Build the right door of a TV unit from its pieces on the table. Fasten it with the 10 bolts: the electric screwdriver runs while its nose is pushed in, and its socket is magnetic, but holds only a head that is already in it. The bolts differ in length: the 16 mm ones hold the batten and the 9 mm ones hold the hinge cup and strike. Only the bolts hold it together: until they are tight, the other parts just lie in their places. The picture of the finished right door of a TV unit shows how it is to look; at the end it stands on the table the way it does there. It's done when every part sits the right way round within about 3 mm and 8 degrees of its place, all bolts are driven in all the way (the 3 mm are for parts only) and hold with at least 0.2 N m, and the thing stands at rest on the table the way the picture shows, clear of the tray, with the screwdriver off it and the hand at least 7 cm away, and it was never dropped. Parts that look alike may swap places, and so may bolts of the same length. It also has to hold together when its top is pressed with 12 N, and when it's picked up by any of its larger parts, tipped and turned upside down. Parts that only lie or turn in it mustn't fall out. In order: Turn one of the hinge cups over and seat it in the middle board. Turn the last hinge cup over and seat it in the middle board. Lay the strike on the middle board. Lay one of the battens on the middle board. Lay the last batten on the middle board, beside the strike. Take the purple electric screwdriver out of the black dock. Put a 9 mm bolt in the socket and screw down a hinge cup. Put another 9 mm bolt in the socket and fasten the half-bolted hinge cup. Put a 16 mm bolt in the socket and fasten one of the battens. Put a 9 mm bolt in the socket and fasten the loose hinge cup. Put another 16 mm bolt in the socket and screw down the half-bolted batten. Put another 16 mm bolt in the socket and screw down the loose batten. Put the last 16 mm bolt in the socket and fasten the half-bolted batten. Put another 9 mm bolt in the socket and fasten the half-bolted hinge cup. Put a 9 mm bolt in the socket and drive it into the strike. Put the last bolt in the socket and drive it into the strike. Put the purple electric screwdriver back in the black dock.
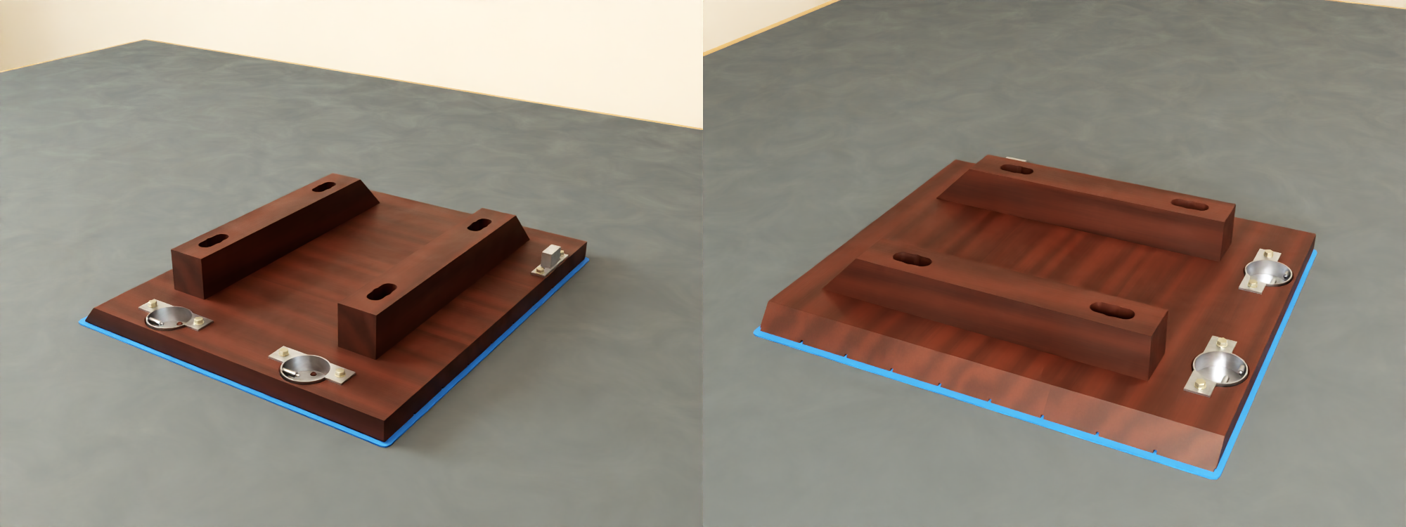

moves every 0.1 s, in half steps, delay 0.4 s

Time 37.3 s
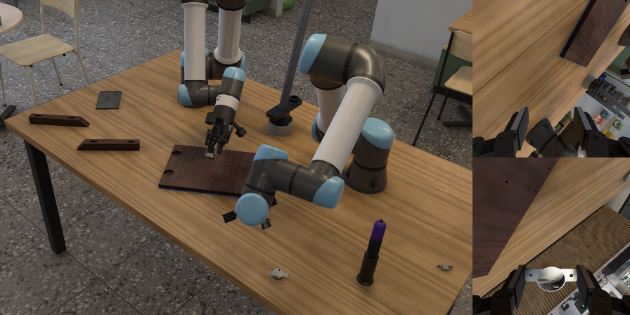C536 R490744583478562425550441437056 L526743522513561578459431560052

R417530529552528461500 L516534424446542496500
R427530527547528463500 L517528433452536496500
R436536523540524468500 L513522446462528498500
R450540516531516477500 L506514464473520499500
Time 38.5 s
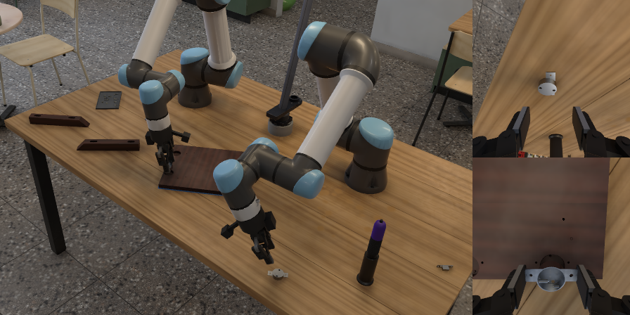C536 R452767596516599498487500401056 L533759488543590495510500599049

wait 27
R500502500
R502506499499500498500
R503510497498500496500
R503512497
R502512499
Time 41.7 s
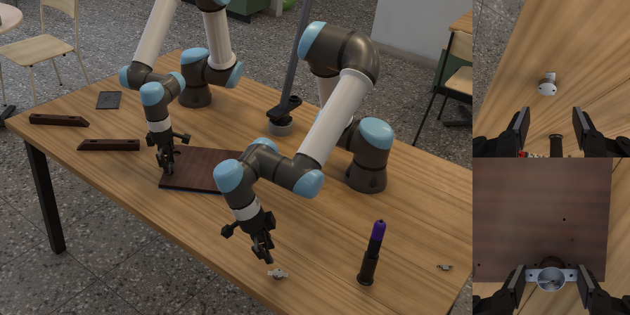C536 R452768596516599498487500401056 L533759488543590495510500599049

hold
R498502501
R496500502499500503500
R496502500500500504500
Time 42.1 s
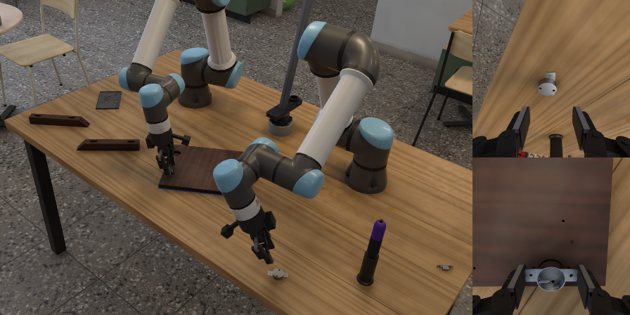C536 R452769596517598497487499401056 L533759488543590495510500599049

R500504500502500510500
R500504500503500516500
R502504499502500519500
R502506499501500517500
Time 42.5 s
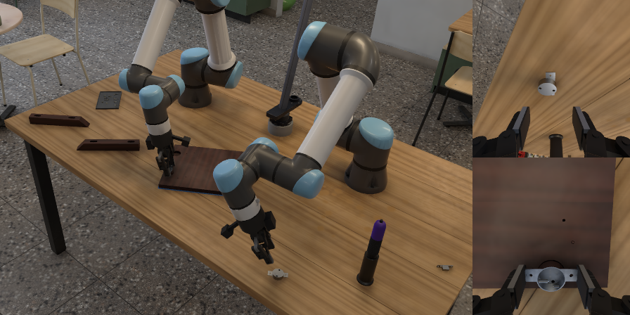C536 R452770596517599497487499401056 L533759488543590495510500599049

R502506499501500511500
R500504500
hold
hold
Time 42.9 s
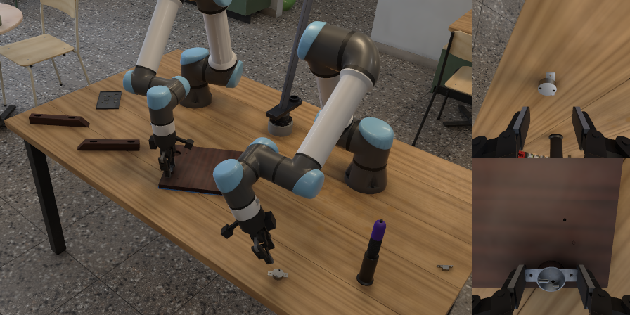C536 R452771596507600498487499401056 L532759488543590495510500599049

hold
hold
hold
hold
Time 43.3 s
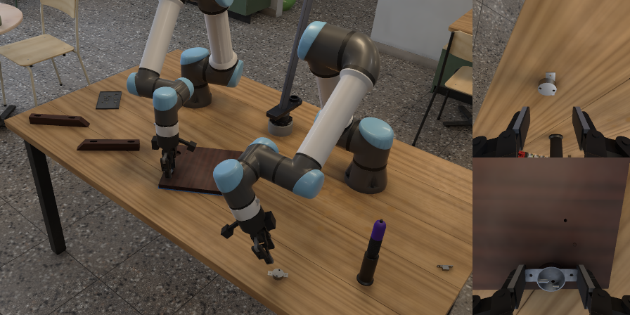C536 R452772596502600499487499401056 L533759488543590495510500599049

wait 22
R500500500500500500514
R500500500500500500510
hold
hold
hold
R496496500501500502500
R492492502502500504500
R494490501
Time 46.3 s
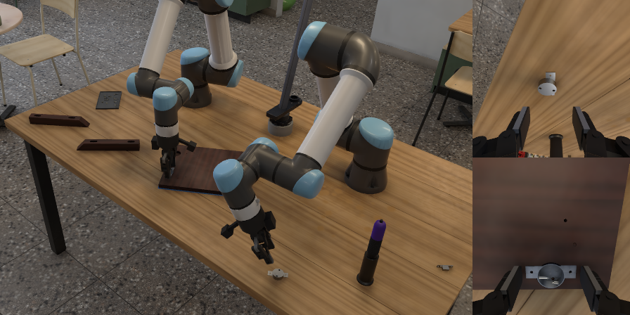C536 R452772596502600499487499401067 L533759488543590495510500599049

R498490501
hold
R500498500
R500500500500500500460
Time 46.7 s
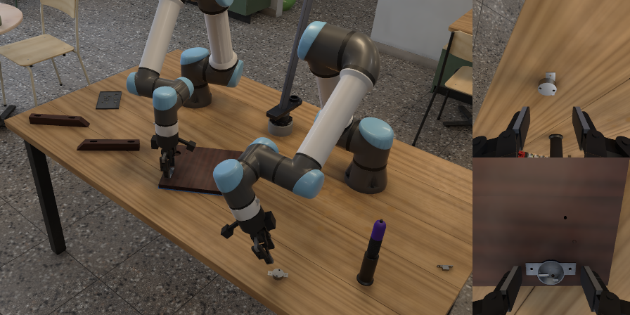C536 R451771596501600499487499401066 L533759488543590495510500599049

R500500500500500500460
R500500500500500500465
hold
hold
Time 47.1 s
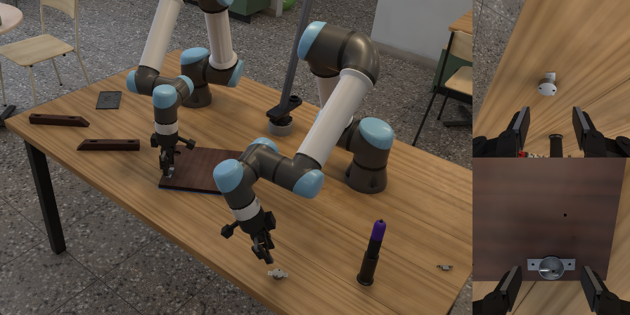C536 R451770596501600499487499401066 L533759488543590495510500599049

R500502500
R500506500
R502508499
R502506499
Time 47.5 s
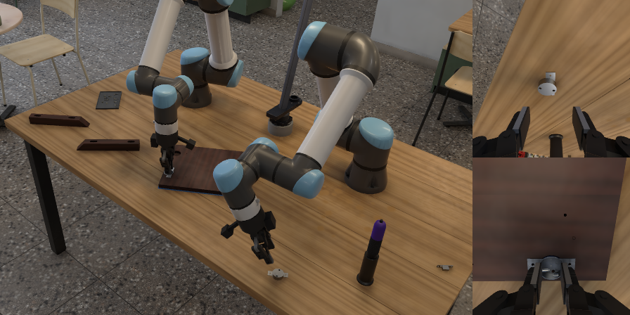C536 R451770596501600499487499401022 L533759488543590495510500599049

R502508499
R502510499
hold
hold
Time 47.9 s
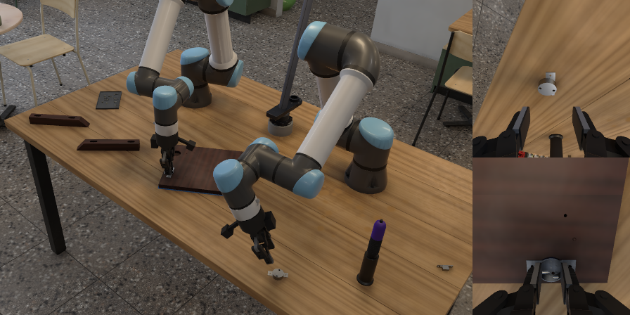C536 R451771596501600499487499401022 L533759488543590495510500599049

R503512501500500500500
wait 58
R501510502 L500502500
R503504501 L502508495
R502496499 L505518491
R500482500 L509532491
R498464501 L515540493
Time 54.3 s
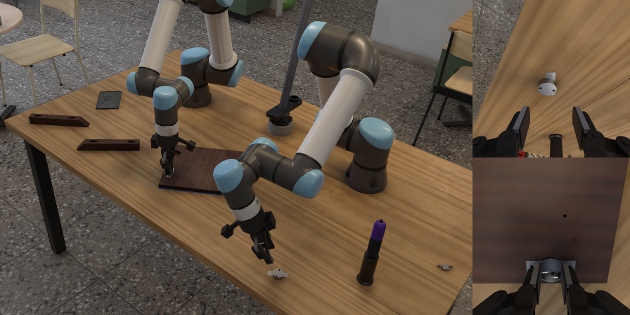C536 R451771596500600500487500401022 L533759488543590495510500599049

R500452500 L517540494
R502448499 L517538494
R502456499 L516534497
R502472499 L513524499
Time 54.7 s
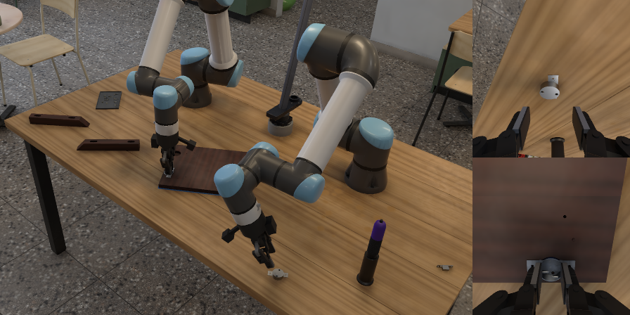C536 R451769596501600500487500401022 L533762487543590495510500599049

R500486500 L509516500
L506512499
L504508500
R500500500 L503506501
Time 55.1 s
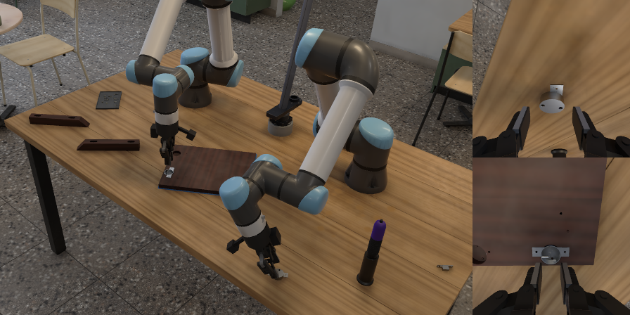C536 R451759596500600499487499401022 L537771485543590495510500599049

hold
hold
L500500500500500500489
hold
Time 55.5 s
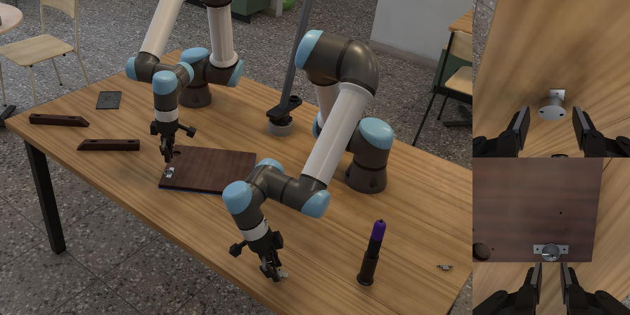C536 R451757596501600499487500401022 L539774485543590495510500599049

hold
hold
L500500500500500500497
hold
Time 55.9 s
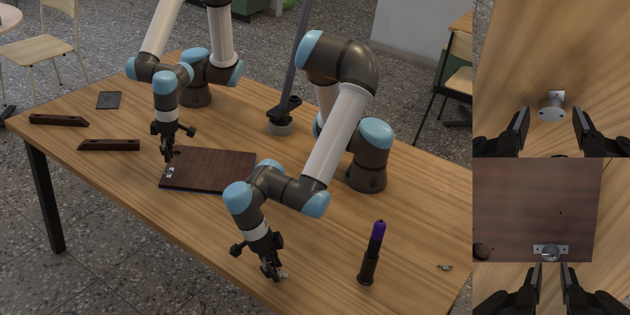C536 R452757596501600500487500401022 L539774486543590495510500599049

L500500500500500500496
hold
L500500500500500500490
hold
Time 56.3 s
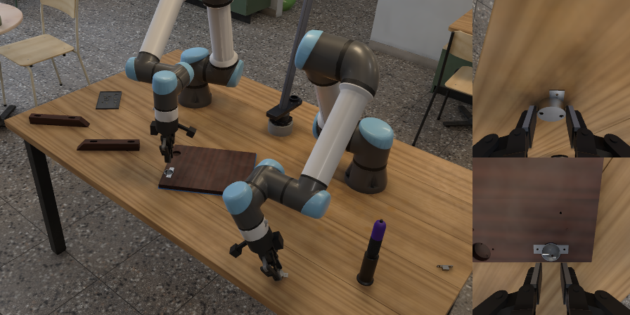C536 R452757596501600500487500401022 L539774486543590495510500599035

hold
hold
hold
hold
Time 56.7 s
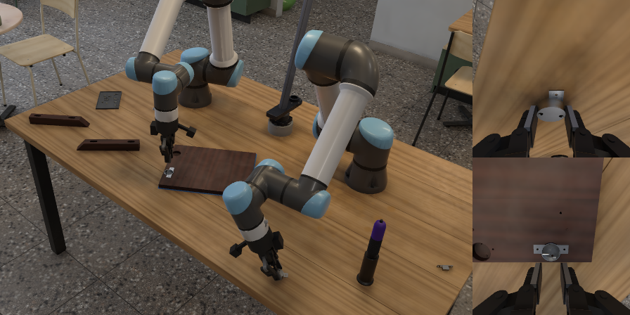C536 R452757596501600500487500401022 L539774486543590495510500599032

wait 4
R502498499500500500505
R512496497494498496500 L500494500
R523490494485498491508 L499486498
R543484489472498487500 L499472498
R560480486462498480507 L501460502
R573478482453496475500 L497448512505502506500
R579478479451494474507 L491448528515504513500
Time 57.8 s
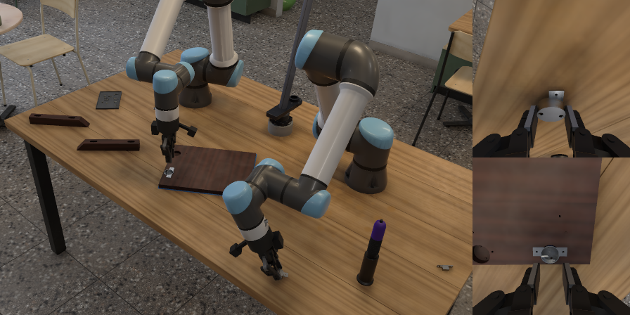C536 R453757595503600496488497401031 L539773485543590495510500599031

R584476477450494472500 L482452548525506521500
R582474478447496471507 L476464568534506531500
R581472480447496471500 L473474585543508540500
R584470481446494470506 L470478597549508544500
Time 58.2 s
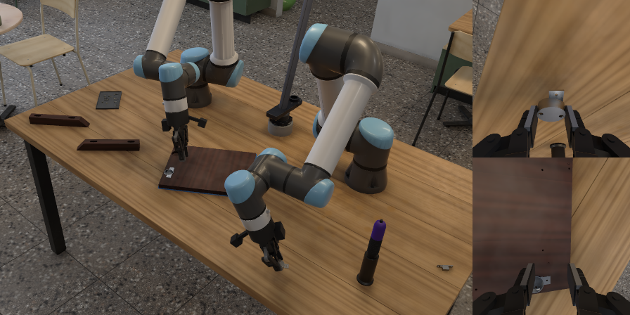C536 R467752592517593468488470405044 L538764487540592497512498599031

R583470480447494471500 L469480600550508543500
R587472480447494471507 L466476604551510545500
R581474480450494472500 L469476600549510546500
R569478484453494473500 L473478596549508546500
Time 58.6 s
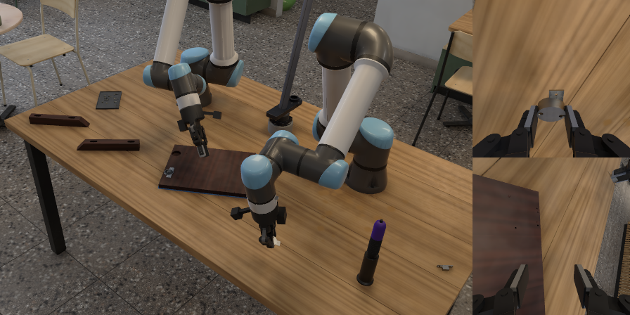C536 R484746587534571438482440422059 L533757503518596520521477595031

R554484488463494477500 L474480593551508545500
R537490494473496484500 L474476591551510545500
R521494497 L475476595551510545500
R508500498494498496505 L481478597551508545500
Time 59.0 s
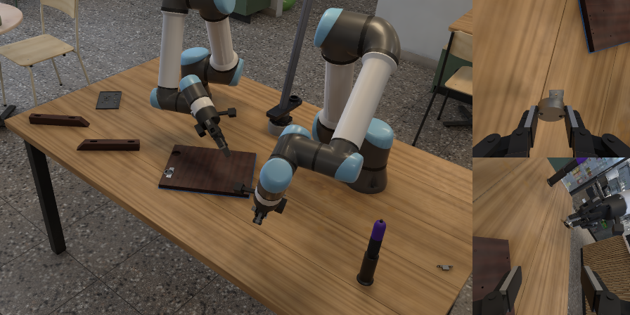C536 R501740583546537419472420447067 L527752525492585552539454580031

R501500497497498497500 L480478591548508542500
R499500498 L478476581544508539500
R500500500500500500497 L482480561534508531500
R500502500500500500500 L489488543525504521500
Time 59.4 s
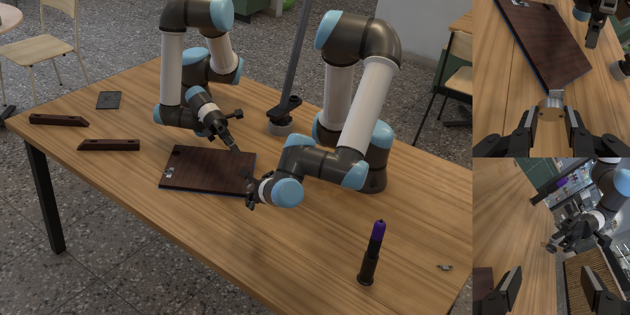C536 R508737582550520416466415459067 L522747546474555579560445558031

R500500500 L495494522514502511500
hold
hold
hold
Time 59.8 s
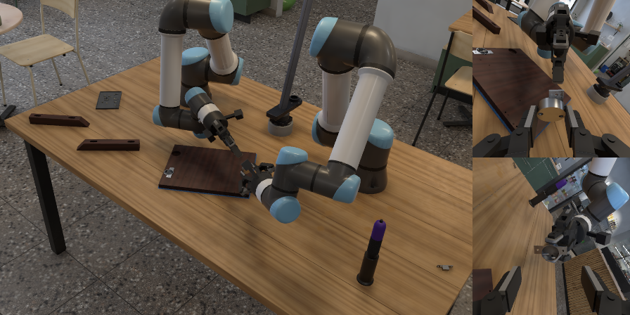C536 R508738582551519416465415460068 L518743561469527591575448541031

hold
hold
hold
hold
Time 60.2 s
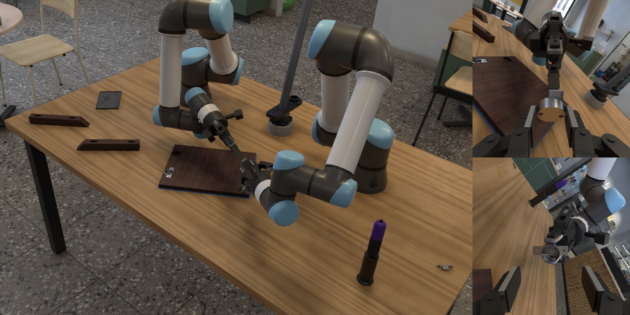C536 R508738582551519416465415460068 L518742563469519593578449537031

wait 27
R502502495
R506504489
R512506479497498499500
R521506473
R523506469
R523508469500498500500
R518508472
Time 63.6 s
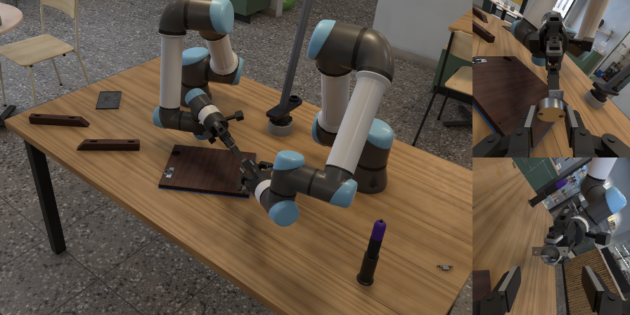C536 R509738580551518416465415460068 L518742563469519593578449537031

R515506475
R511504482
R510504489
R506500493
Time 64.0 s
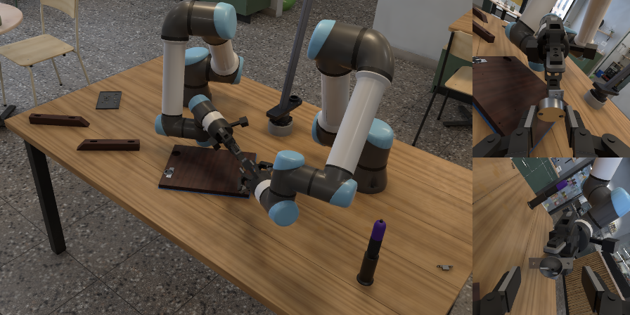C536 R514740573553518417466415460068 L518742563469519593578449537031

R505500496
hold
hold
R498500501499500498479
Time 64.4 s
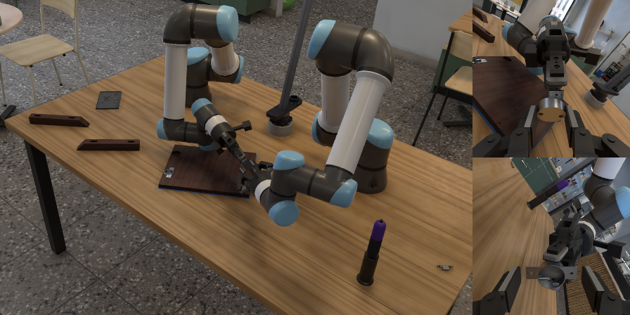C536 R516741569553518417466415460068 L518742563469519593578449537031

hold
R500500500500500500500
hold
hold
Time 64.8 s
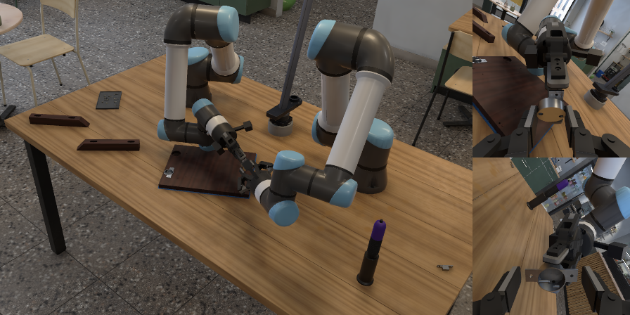C536 R517741569553517417465415460068 L518742563469519593578449537031

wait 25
L500500500500500500522
hold
hold
hold
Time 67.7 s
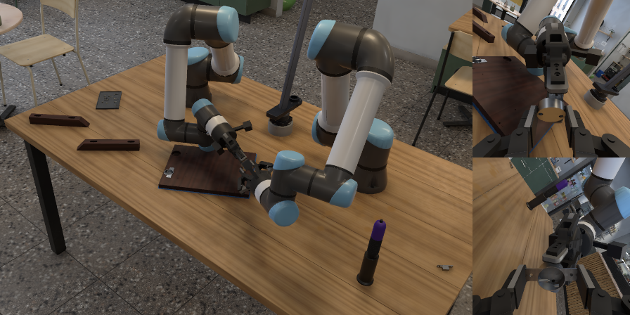C536 R516741569553517417465415460056 L518742563469519593578450537031

hold
hold
hold
L498500496
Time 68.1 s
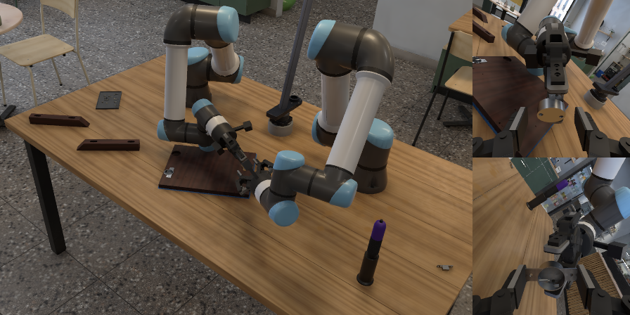C536 R517741569553517417465415460056 L518742563469519593578450537054

L500498491
R498500501 L504496480
R497500503 L511494466
R492498512 L519490450
R485498520503500501500 L528484441500502500500
R474502530509500505500 L546480451496504502500
R461508540518500510500 L564478466493506503500
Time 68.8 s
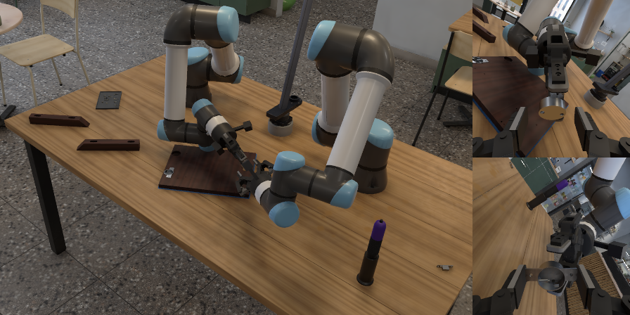C536 R516741569553517417465415460056 L518742562469519593578450537054

R443516548530500513500 L579476481486510504500
R432522553541502517500 L590478490482514504500
R425524563547502520500 L597482491480516505500
R422524569550502523500 L602488486480516505500
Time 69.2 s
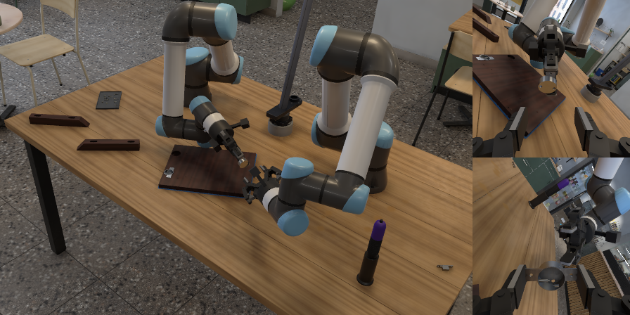C536 R513741573552520417466416458056 L524738550469520593579450537054

R422524571552502522500 L604492483478516506500
R424522570553502524500 L604496481478516504500
R424520570551502525500 L604498481478518504500
R424518570551502525500 L602498482478518504500
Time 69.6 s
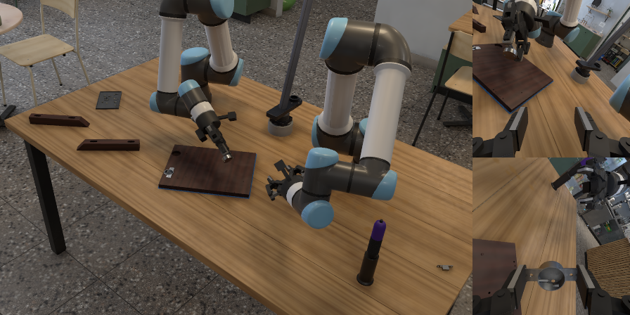C536 R499745585548545425474425439056 L543734546476530592583458536054

R423516573553502524500 L604500483476518505500
R425516572550502523500 L599502481476518505503
R422518571550502523500 L600506474478518504500
R426522565548502522500 L596510469478518504506
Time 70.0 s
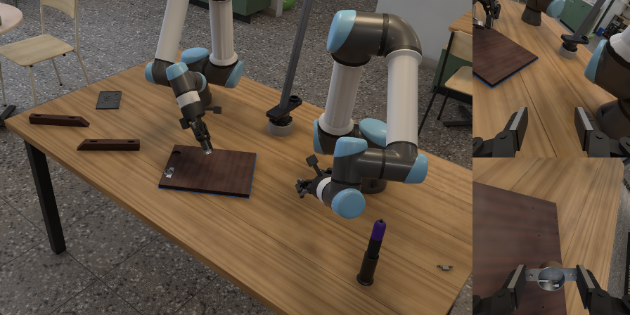C536 R483750600538575446482448416056 L566733542483543589588467533054

R438528553540500519500 L598512464478518504500
R454534539528500513500 L598512459476518505500
R472538521517500508500 L594518459478518504500
R486540508509500505500 L592522460478518504500
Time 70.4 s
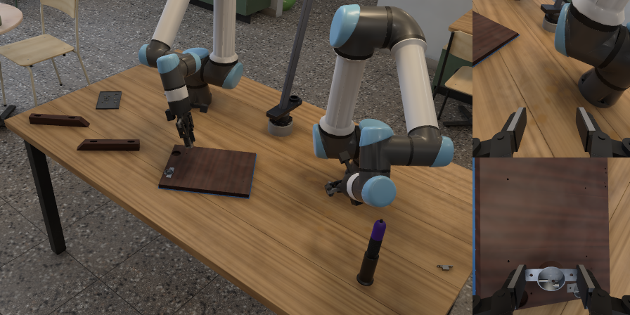C536 R467755616525594476486479403056 L588733537490557582593477528057

R496534502 L590526457478516504500
R501522502 L588528453478516504500
R501510502 L589530450478516504500
L589530450478516504500
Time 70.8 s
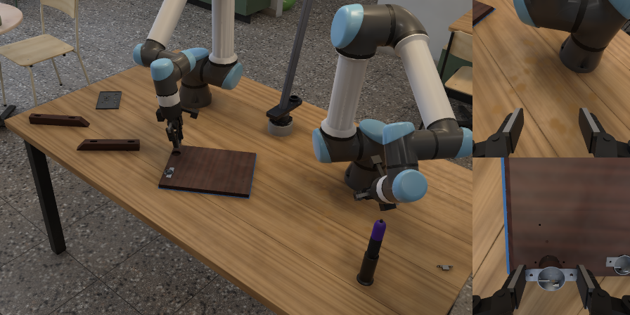C536 R457762625517599497487499401056 L609736528496569572597485520063

R499500498 L591532449478516504500
L593536449478516504500
L588540447478514504500
L579542446478514504500
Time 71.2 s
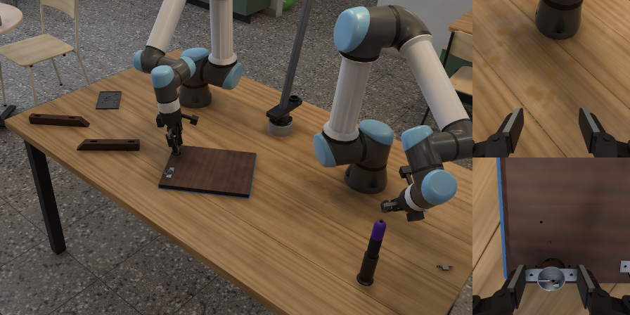C536 R456767625516599498487500401056 L628742518500580561599492511063

L573544442479514503500
L561540446481512502500
L544530456486508502500
L525518469491506500500
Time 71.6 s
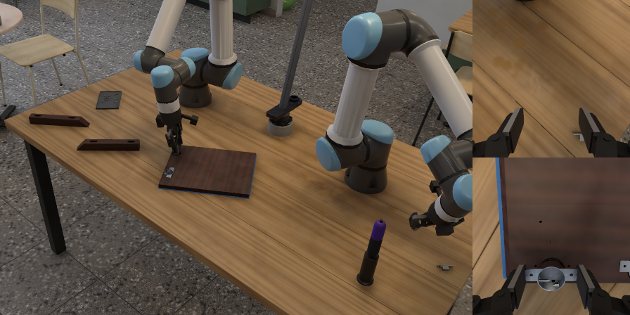C536 R456767625516599498487500401056 L647749507502588548600497502063

L514508483
L504502494497502499500
hold
hold
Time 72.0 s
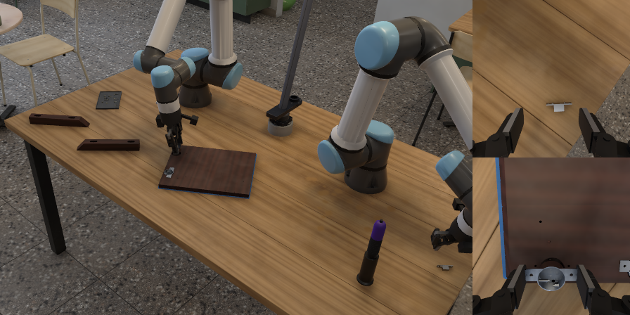C536 R456767625515599498487500401056 L660757496502593537600500494063

hold
hold
hold
hold
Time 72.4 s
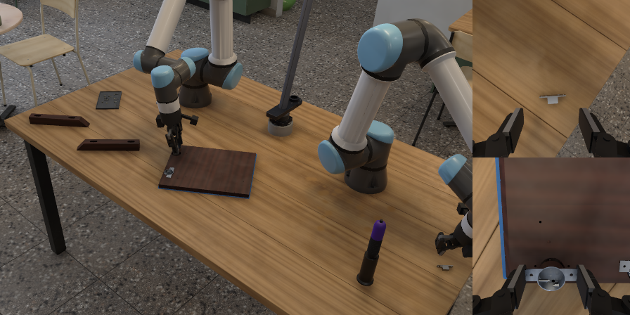C536 R456767625515599498487500401056 L662758493503594535600500492063

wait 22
R500502500
R499506498499500498500
R497512499497500497500
R497512499
R499512498499500498500
hold
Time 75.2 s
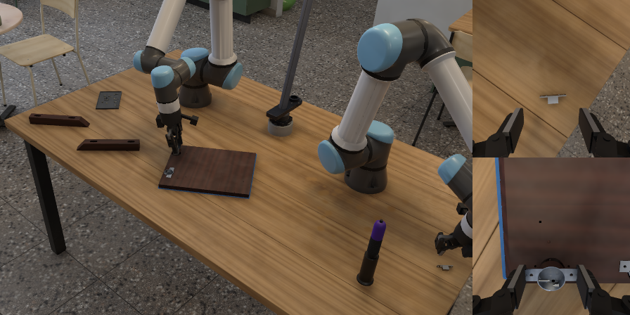C536 R456767625516599498487500401056 L662758493503594535600500492063

R498502501
R496500502501500502500
R496502502500500504500
R500502500501500511500
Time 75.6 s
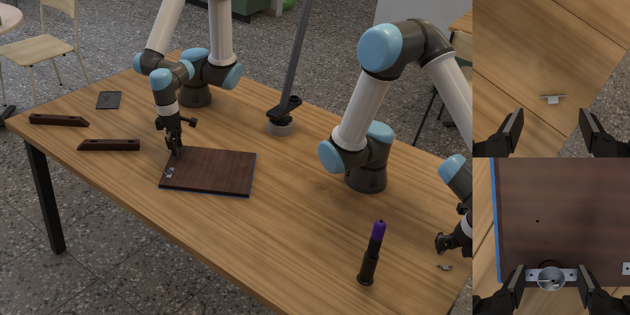C536 R456770625517598497487499401056 L662758493503594535600500492063

R502502499503500516500
R502504499502500519500
R502506499501500517500
R502506499501500511500
